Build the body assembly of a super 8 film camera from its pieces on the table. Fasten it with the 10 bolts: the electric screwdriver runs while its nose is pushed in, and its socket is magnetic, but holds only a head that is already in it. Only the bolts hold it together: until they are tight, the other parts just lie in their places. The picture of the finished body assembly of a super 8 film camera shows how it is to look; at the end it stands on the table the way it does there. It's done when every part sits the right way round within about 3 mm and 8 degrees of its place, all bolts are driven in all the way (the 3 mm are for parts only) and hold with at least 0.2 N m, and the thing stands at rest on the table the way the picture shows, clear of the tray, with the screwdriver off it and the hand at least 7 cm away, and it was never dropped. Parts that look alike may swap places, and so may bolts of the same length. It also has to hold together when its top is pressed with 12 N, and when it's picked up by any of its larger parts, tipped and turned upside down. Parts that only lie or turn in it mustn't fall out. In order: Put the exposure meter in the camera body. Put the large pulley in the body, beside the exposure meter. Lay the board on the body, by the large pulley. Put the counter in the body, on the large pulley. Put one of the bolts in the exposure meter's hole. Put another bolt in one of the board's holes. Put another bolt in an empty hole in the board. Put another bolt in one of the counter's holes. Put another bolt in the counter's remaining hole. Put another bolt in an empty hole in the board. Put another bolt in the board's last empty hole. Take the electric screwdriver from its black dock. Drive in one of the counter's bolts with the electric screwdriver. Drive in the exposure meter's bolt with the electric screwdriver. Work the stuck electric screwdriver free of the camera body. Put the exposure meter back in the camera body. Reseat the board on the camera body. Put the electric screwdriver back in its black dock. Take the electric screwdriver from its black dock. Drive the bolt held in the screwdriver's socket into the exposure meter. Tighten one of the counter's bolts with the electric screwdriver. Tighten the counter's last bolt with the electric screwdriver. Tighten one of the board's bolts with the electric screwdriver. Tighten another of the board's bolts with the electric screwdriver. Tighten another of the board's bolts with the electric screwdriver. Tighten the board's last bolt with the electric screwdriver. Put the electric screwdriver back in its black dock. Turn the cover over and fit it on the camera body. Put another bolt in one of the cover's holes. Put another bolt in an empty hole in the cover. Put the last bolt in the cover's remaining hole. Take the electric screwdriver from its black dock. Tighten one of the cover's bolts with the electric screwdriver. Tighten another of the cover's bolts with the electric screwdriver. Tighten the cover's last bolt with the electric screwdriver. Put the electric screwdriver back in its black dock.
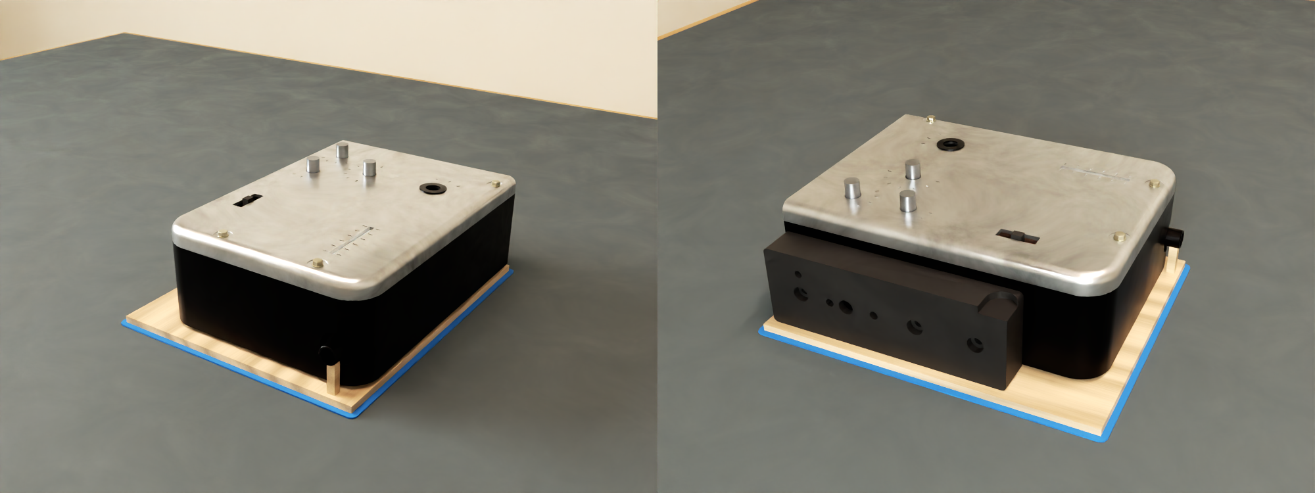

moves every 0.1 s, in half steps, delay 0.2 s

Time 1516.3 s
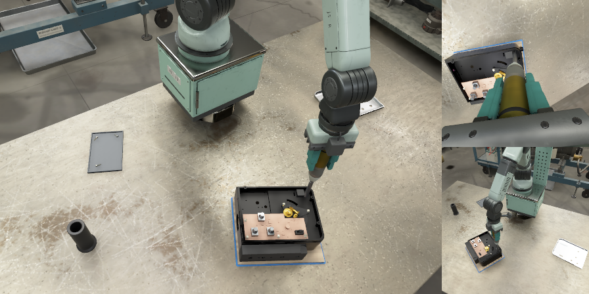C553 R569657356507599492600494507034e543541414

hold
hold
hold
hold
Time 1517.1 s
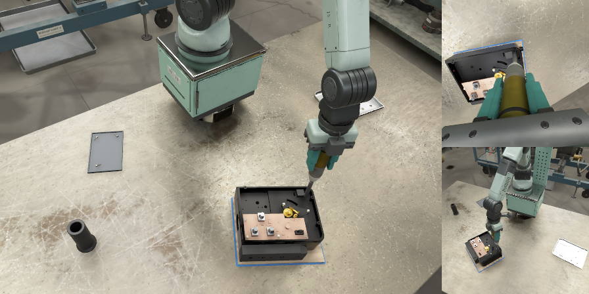C553 R569657356507599492600494506034e543541414

hold
hold
hold
hold
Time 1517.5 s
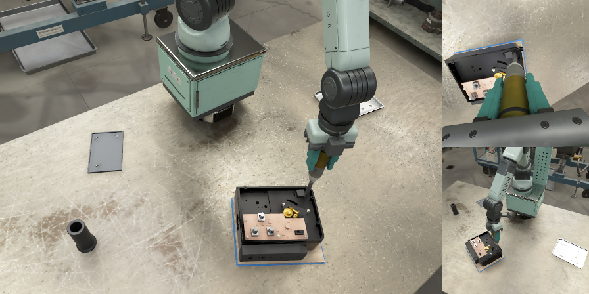C553 R569657356507599491600493506034e543541414

hold
hold
hold
hold
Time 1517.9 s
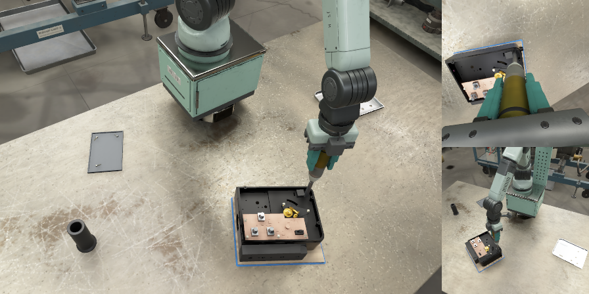C553 R569657356507599492600493506034e543541414

hold
hold
hold
hold
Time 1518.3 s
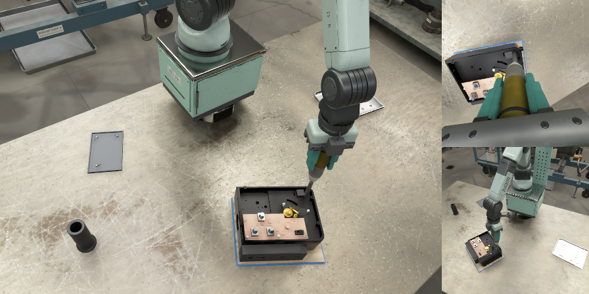C553 R569657356507599492600493506034e543541414

hold
hold
hold
hold
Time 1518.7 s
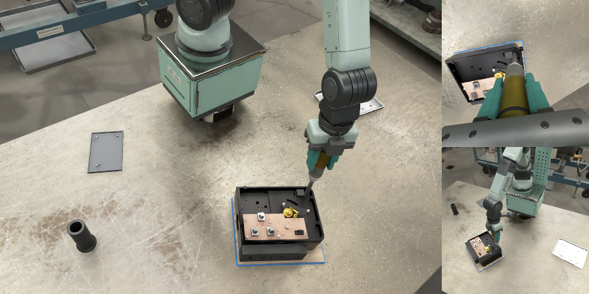C553 R569657356507599492600493506034e543541414

hold
hold
hold
hold
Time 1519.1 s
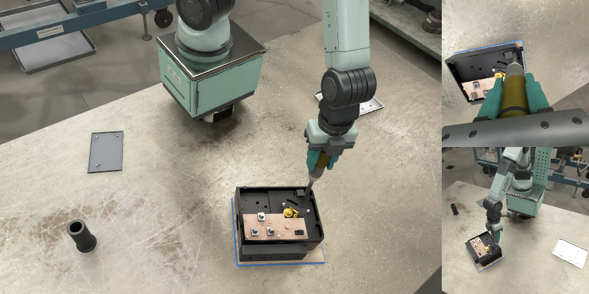C553 R569657356507599492600493506034e543541414

hold
hold
hold
hold
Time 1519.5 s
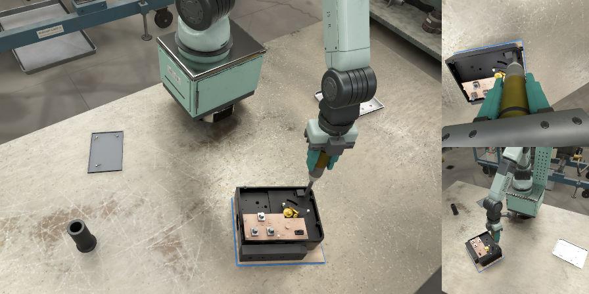C553 R569657356507599492600493506034e543541414

hold
hold
hold
R498504501
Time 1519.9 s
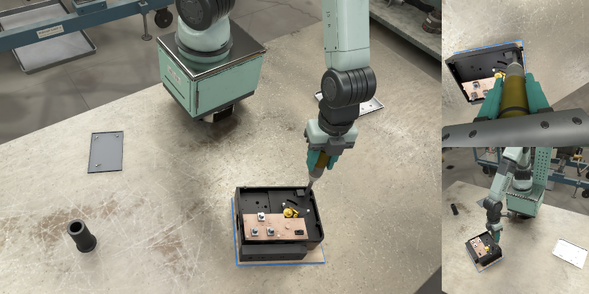C553 R569657356507599491600493506034e543541414

hold
hold
hold
hold
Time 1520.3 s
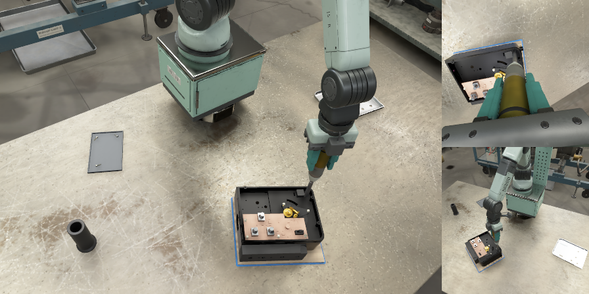C553 R569657356507599491600493506034e543541414

hold
hold
hold
hold
